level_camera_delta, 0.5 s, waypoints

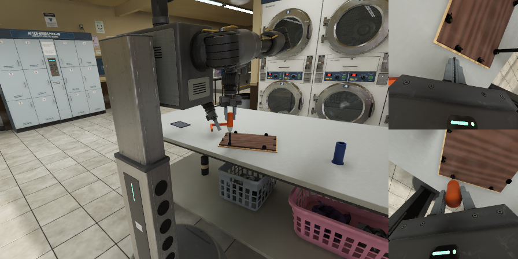R 182 319 1098, -1 100 0, 99 1 16, 34. L 140 439 1271, 38 86 -33, -17 -29 -94, 2. Base. Camera 492, -2 32 95, 100 5 0

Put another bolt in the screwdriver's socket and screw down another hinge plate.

R500504500500500500490 L574507421514549463499 B500500500
